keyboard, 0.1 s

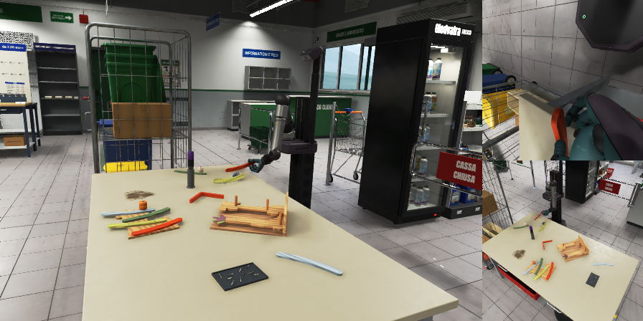R 62 532 2253, -95 6 31, 20 87 46, 12, tips 17 28 106, 17 65 108, 6 45 63, -10 43 56, -22 42 51. Base. Camera 573, 1 22 98, 100 -3 0

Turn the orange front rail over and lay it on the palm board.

> f2 s1 i3 q1 j2 x12
